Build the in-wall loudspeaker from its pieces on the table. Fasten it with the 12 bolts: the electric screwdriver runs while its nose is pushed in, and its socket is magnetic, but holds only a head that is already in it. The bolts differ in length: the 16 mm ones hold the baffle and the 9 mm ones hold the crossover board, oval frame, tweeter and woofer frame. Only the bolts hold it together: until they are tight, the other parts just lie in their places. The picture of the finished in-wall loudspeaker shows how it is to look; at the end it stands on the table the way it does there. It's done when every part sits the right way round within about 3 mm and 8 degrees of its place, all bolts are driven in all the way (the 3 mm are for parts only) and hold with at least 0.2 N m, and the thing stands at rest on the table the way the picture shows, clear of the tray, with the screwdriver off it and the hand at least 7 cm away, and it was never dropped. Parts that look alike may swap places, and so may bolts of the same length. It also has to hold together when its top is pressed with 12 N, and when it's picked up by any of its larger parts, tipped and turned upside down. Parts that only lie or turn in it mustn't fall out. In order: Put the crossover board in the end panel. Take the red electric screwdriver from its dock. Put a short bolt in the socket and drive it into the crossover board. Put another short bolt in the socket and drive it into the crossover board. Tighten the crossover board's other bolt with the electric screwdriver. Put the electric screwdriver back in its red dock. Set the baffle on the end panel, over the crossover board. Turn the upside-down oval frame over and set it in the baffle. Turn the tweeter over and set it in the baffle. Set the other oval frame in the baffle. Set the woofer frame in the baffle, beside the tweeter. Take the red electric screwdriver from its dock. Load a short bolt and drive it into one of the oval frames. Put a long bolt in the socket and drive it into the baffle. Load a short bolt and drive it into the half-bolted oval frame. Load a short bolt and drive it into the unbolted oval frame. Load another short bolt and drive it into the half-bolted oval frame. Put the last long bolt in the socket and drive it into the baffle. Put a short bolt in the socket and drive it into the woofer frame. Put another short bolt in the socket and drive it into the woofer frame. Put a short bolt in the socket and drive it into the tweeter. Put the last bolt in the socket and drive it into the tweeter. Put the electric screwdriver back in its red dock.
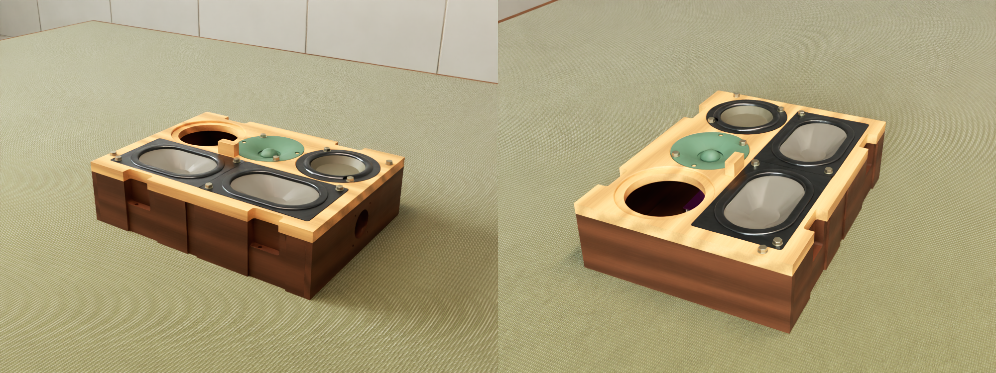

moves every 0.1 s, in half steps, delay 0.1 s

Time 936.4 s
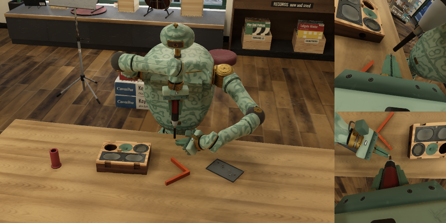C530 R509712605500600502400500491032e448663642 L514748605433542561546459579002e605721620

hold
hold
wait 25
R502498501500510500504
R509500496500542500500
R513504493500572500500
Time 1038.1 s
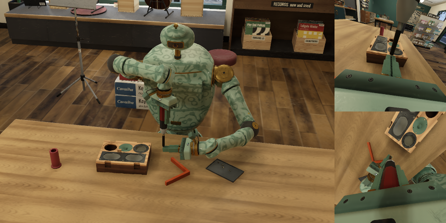C530 R497714594502600501433500574032e444665642 L497748594402513518518498598002e604748633

hold
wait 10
L499500502500500500514
L499500502500500500508
hold
L502498501
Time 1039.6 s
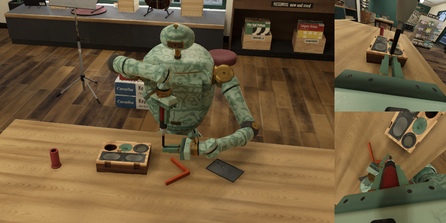C530 R497714594501600501433500574032e444665642 L497749594402513518517498598010e604748633

R501496503500498500500
hold
hold
hold
hold
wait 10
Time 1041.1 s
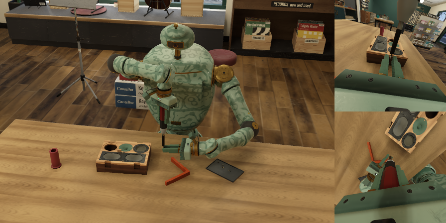C530 R497714594501600501432500573032e444665642 L497749594402513518518498598010e604748633

hold
hold
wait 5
R499490502 L504498502
R497484501 L508498502498500499500
R490476502 L521500499497500496500
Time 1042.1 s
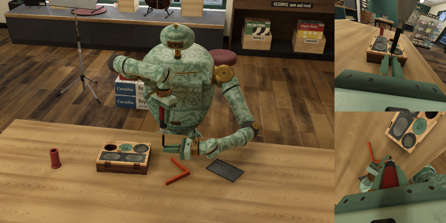C530 R496712594501600501432500573032e444664642 L498749594402513518518498598010e605748633

R477474502 L534502495495502488500
R452482498 L556508491490502477500
R427492494 L575514489483504462500
R408500491 L592518487480504451500
R398500488 L603518483476506445503
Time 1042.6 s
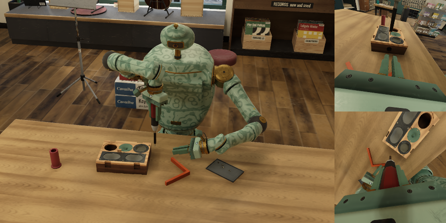C530 R485710593501600501432500573032e438663645 L511751592408534517519503598010e613740632

R393500490 L610520482477508443503
R392498492 L613522482478510442496
R392496492 L614522480479512440500
R395494491 L615522482479514440500
R396496487 L616520483481514441500
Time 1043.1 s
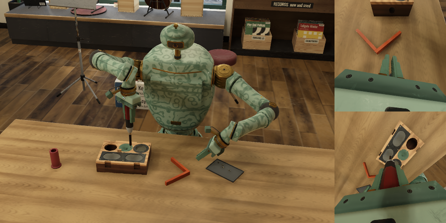C530 R457710590502600501432500573032e422664651 L539757587437577512531511595008e624721631

R398498488 L619518483484514440500
R398508488 L621516479484516440500
R402518490 L617514479485516441500
R412528491 L601512482489514447500
R429530493 L579512487492510458500
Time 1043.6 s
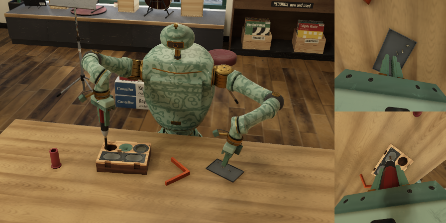C530 R431713587502600501432500573032e413667655 L569762582484599504547504588008e628709632

R457528496 L549512492496506473500
R480520499 L521510498498504486500
R495512502 L507506499
R501506503 L502504501
R502502501
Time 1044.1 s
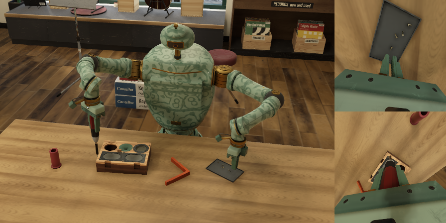C530 R422720586501600501432500573032e409671656 L578765580501600501551499586008e628706631

L499500502
hold
hold
hold
hold
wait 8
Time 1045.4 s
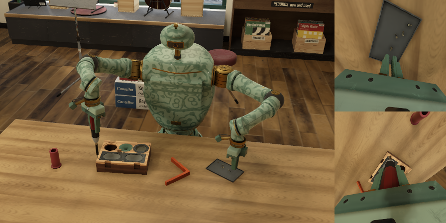C530 R422721586501600501432500573032e408671656 L578765580501600501551498586008e628706631

hold
hold
hold
hold
hold
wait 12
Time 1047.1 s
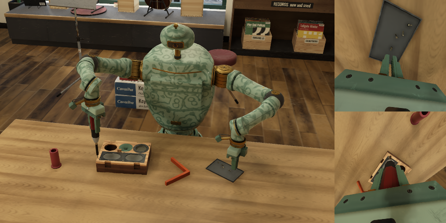C530 R422721586501600501432500573032e408671656 L578765580501600501551498586008e628706631

hold
hold
hold
hold
hold
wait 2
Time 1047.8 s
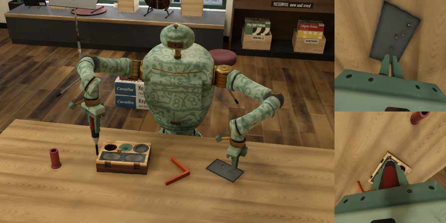C530 R422721586501600501432500573032e408671656 L578765580501600501551498586008e628706631

hold
hold
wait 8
L499500502
R501498503 L493514505
R503502504 L486530506
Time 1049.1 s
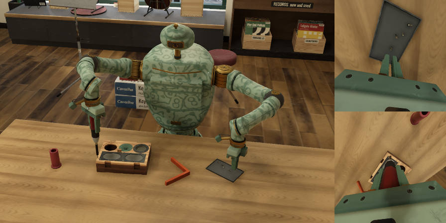C530 R422721586501600501432500573032e408671656 L578765580501600501551498586008e628706631

R503506504 L488530505
R501506503 L495518502
R501502503 L500510500
L502506501
hold
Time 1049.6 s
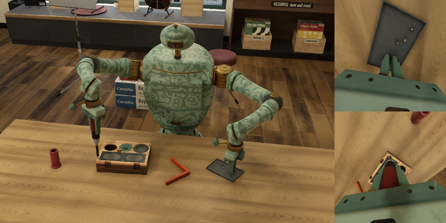C530 R423722586501600501432500573032e408672656 L576771580501600501551498586008e626709630

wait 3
L502502501
hold
R502498501
R502504501 L504502502
R502508501
R501506503
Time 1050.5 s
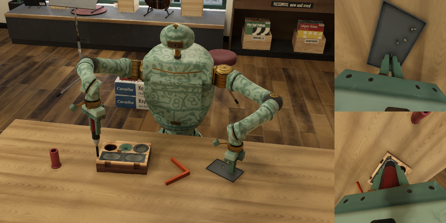C530 R423723586501600501432500573032e408673656 L576771580500600501551499586008e627709631

R501504503 L503500504500500500497
R499506502
R500510500
R500514500 L500502500500500500497
R502512501502500501500
